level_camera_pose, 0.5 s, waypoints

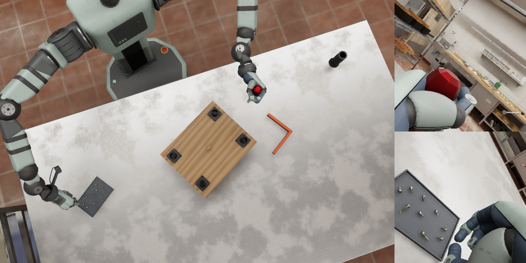R -514 1339 -68, -4 100 5, 71 6 -70, 0, tips 15 31 91, 16 48 92, 5 36 62, -8 34 55. L 177 1050 252, -37 -6 -93, -93 4 37, 0, tips 30 -53 87, 16 -29 61, 5 -28 61, -8 -25 56. Base. Camera 1418, 0 99 15, 100 0 0
R371835233496600505571506430000t500500500i500500500m500500500r500500500 L544762313463494407407504537000t500500500i500500500m500500500r500500500 B500500500

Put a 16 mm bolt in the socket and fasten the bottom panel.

R375838237512599501527498404000 L544762313463494407407505537000t498490493i502491484m500491487r499491483
